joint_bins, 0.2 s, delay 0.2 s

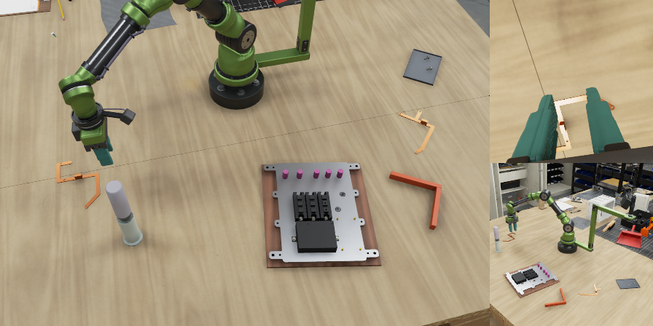R joints 55 34 -2 84 -18 76 13, 267 -391 123, 1 5 -100, 100 -6 1, 32. Camera 1047 -240 1033, -59 15 -79, 24 97 0

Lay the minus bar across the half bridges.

133 147 119 109 136 127 114 87
